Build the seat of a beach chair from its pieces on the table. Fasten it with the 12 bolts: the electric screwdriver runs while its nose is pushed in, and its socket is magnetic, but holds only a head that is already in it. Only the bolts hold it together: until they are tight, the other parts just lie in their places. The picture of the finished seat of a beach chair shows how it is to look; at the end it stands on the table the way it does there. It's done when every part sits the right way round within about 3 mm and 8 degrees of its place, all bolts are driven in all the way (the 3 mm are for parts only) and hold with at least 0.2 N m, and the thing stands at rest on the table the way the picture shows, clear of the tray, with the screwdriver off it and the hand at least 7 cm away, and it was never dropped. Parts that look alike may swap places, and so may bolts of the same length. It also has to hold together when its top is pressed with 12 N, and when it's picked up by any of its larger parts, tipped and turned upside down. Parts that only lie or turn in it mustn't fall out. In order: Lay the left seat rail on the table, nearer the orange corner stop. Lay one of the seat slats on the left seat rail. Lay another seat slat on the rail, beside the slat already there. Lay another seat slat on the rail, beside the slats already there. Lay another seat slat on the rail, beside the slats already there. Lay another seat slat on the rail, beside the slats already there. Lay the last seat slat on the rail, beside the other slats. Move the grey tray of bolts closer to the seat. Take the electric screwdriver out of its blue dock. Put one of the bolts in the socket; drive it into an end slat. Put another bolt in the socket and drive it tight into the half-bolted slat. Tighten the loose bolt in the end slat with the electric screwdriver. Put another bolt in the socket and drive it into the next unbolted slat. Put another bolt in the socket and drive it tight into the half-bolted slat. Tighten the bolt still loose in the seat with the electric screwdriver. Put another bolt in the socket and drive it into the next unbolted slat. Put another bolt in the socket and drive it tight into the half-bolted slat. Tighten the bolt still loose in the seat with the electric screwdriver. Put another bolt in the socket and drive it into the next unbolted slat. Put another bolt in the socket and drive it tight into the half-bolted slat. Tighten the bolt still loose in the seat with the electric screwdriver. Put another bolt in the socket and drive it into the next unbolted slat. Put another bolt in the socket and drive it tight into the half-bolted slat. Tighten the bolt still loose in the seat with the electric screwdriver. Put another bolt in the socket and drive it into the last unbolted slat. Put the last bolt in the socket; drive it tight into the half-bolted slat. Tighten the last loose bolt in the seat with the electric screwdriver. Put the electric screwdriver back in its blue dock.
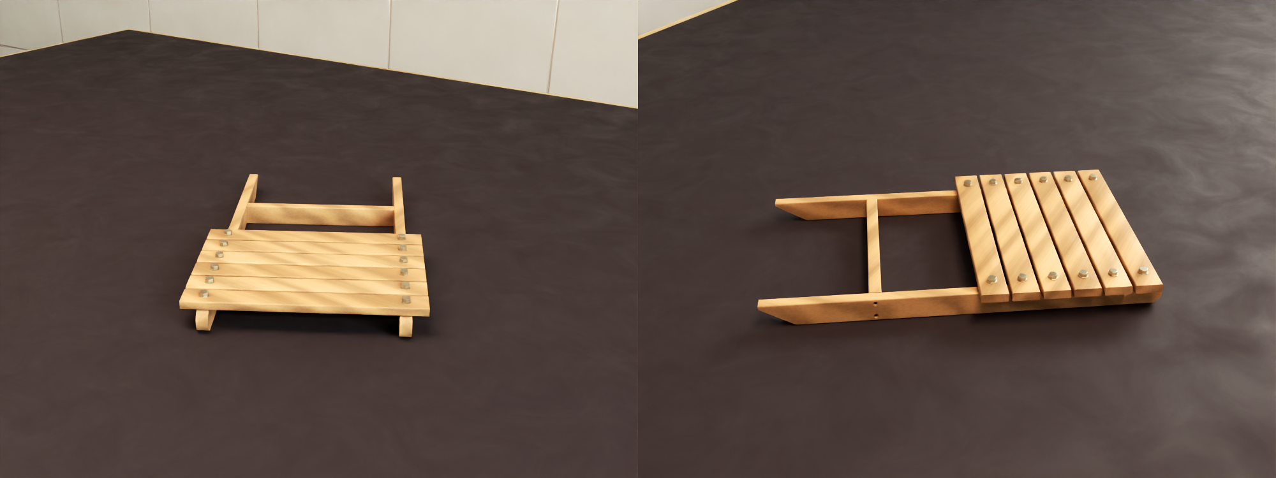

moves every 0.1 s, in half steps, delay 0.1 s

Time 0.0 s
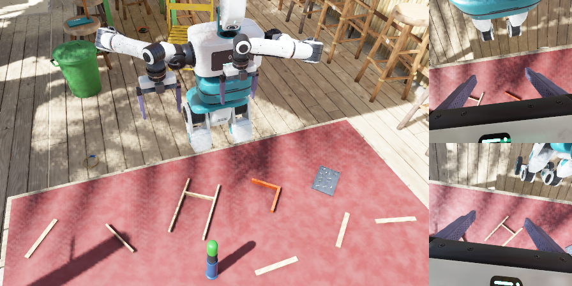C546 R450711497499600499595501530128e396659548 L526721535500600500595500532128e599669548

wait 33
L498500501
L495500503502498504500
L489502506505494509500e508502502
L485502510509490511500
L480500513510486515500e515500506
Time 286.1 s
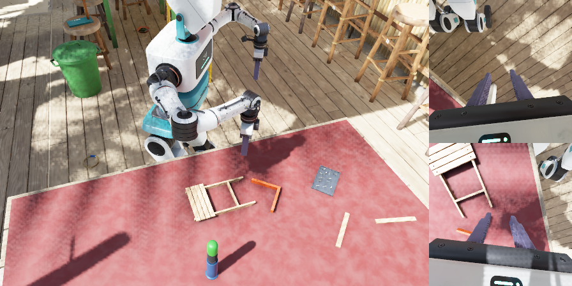C546 R538755494500600499516501599050e481677445 L557754632501600499515500599049e523696699

R496500497500502500500 L504500495 B500500576
R494500494 L505500493500502500500 B500500572
R494500489502504499500 L506500490 B500500569
R493500488 L507498492500504500500 B500500565
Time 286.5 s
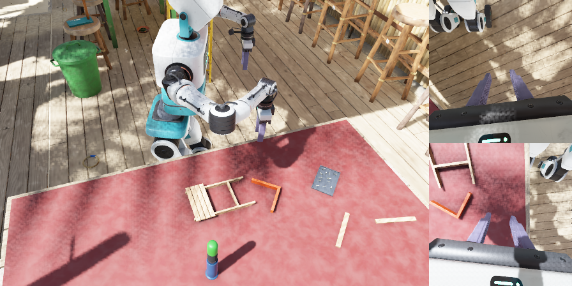C546 R554755515500600499493501600050e510677454 L543754653501600499491501600049e494697710

R493500488499502498500 L509500491 B500500560
R493500488499504498500 L510500490501504502500 B500500555
R492500486500504500500 L512500489501504502500 B500500550
R493500483500504500500 L514500488500504500500 B500500545
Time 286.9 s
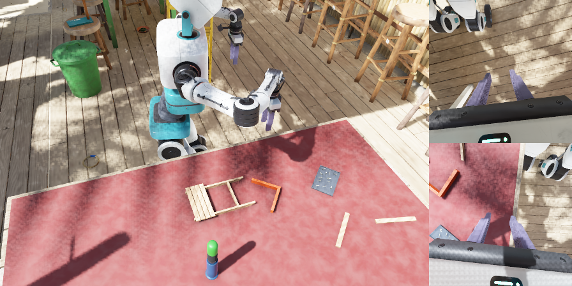C546 R563755532501600499477501597050e530678464 L529754667501600500475500597049e472699714

R492500482500506500500 L514500488500504500500 B500500539
R492500482500506500500 L516500487500506500500 B500500532
R493500479500506500500 L520500487500506500500 B500500526
R492500477500506500500 L520500487500506500500 B500500519
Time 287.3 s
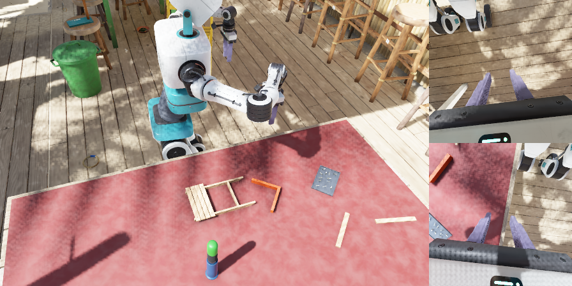C546 R566755541501600499469501595050e540679470 L521754673501600500467501594049e460701715

R492500477500506500500 L519500485502506499500 B500500512
R492500477500506500500 L519500485502506499500 B500500505
R492500477 L520500487500506500500 B505500501
R493500483500504500500 L517500489 B516500500
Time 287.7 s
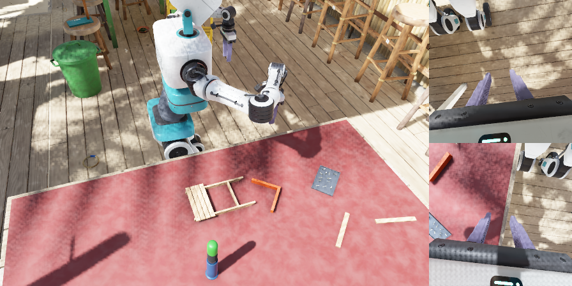C546 R566755541501600499470501595050e541680469 L521754672501600500468500595049e460704714

R499502489 L511502494500502500500 B529500500
L508502498 B541500500
R502502499 B551500500
B558500500
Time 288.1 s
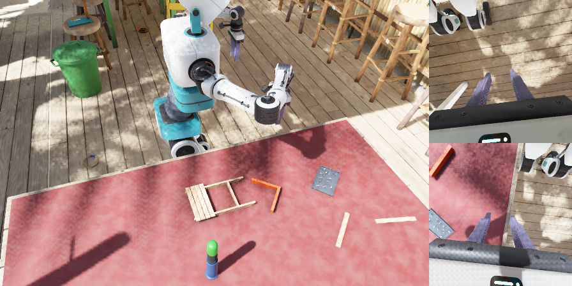C546 R576755541502600499471501596050e549681470 L534754674501600500470500595049e475705716

B561500500
B562500500
B559500500
B554500500
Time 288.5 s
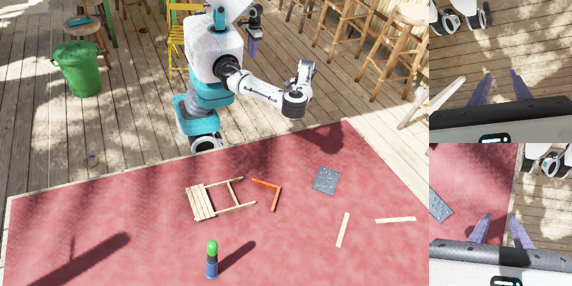C546 R602755549501600499471501596050e575681478 L560754682501600500470500595049e500705724

B546500500
B537500500
B525500500
B511500500
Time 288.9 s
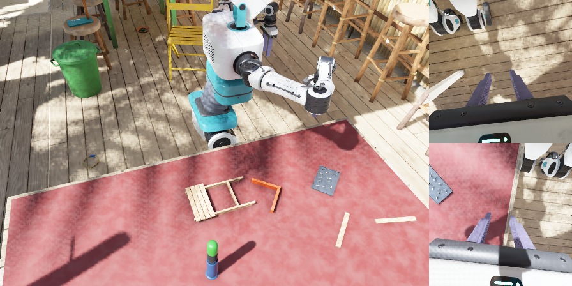C546 R622755555501600499471501596050e595681484 L581754688501600500470500595049e521705730

hold
L497498499
hold
hold
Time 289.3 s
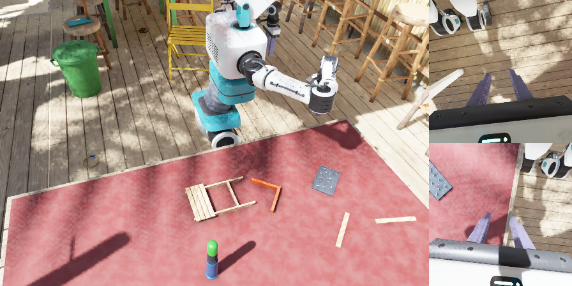C546 R624755556501600499471501596050e598681485 L583753689501600500470500595049e523705731

hold
hold
hold
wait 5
R501502493500498500500
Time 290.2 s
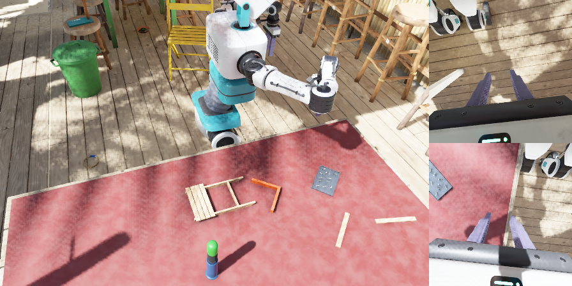C546 R624755556501600499471501596050e598681485 L583754689501600500470500595049e523705731

R502504478498496501500
R503510455496492502503
R507514430495488503500
R507516414495486503500
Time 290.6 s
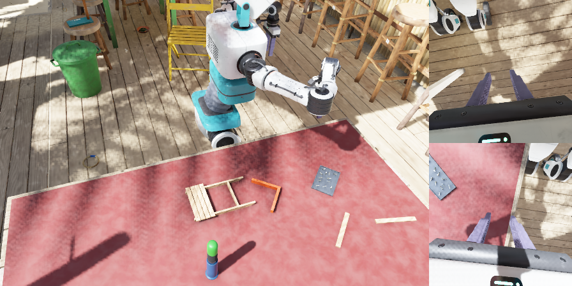C546 R625756551501600498468502595050e595682482 L583754689501600500470500595049e523705731

R508518407495484503500
R508520402494482506494
R509520401494482506500
R510518403493482504493
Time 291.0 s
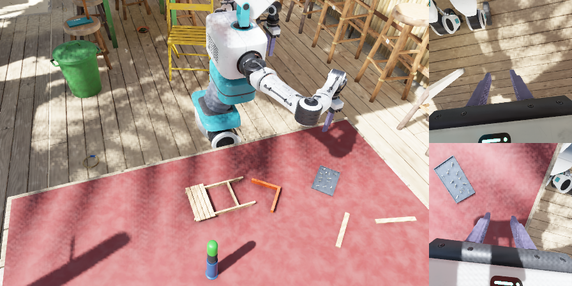C546 R627760531498600494457504590053e583687474 L583754689501600500470500595049e523705731

R510516403493484504500
R510518403493484504500
R509518401493482504500
R508518402492482507500
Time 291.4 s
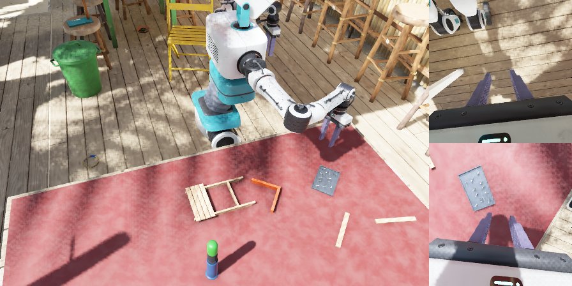C546 R630764509496599490445506583046e574690469 L583754689501600500470500595049e523705731

R510518403492482507500
R510518403494482506503
R510518403494484506500
R509518401494484506497
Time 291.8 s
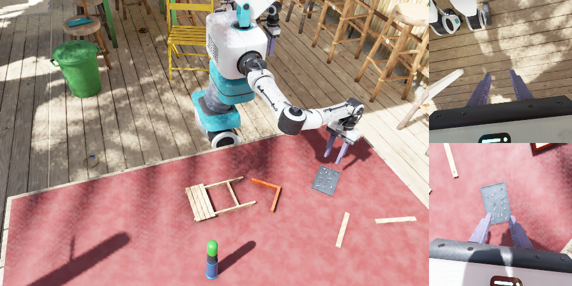C546 R632768487492599485434506575046e569691467 L583754689501600500470500595049e523705731

R511518400494482506500
R509518401494482506493
R510518403496482505500
R510520403494482506500
